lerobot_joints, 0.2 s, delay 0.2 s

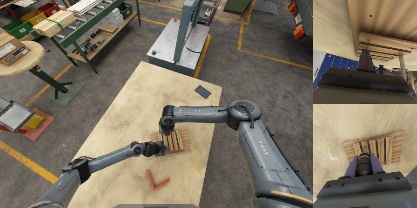R joints 74 18 -110 97 -68 -19 -18, 375 -65 157, 0 -2 -100, 12 -99 2, 35. L joints 19 25 -77 92 -24 -26 23, 268 -82 57, 8 -64 -76, 99 13 0, 0. Torso joints 577. Base. Head 0 64. Camera 222 0 929, 44 0 -90, 0 -100 0
{"right_j1.pos": 73.6, "right_j2.pos": 17.7, "right_j3.pos": -110.2, "right_j4.pos": 97.4, "right_j5.pos": -67.6, "right_j6.pos": -18.7, "right_j7.pos": -17.9, "right_grip.pos": 38, "left_j1.pos": 18.5, "left_j2.pos": 25.4, "left_j3.pos": -76.8, "left_j4.pos": 92.2, "left_j5.pos": -24.0, "left_j6.pos": -25.6, "left_j7.pos": 22.5, "left_grip.pos": 0, "t1.pos": 576.7, "forward.pos": 0.0, "left.pos": 0.0, "turn_left.pos": 0.0, "pan.pos": 0.1, "tilt.pos": 64.1}

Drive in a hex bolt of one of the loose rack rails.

{"right_j1.pos": 73.0, "right_j2.pos": 17.9, "right_j3.pos": -110.6, "right_j4.pos": 97.3, "right_j5.pos": -66.7, "right_j6.pos": -19.5, "right_j7.pos": -18.4, "right_grip.pos": 0, "left_j1.pos": 18.4, "left_j2.pos": 25.2, "left_j3.pos": -77.0, "left_j4.pos": 91.5, "left_j5.pos": -23.9, "left_j6.pos": -25.7, "left_j7.pos": 22.3, "left_grip.pos": 0, "t1.pos": 575.8, "forward.pos": 0.0, "left.pos": -0.1, "turn_left.pos": 0.0, "pan.pos": 0.2, "tilt.pos": 64.1}
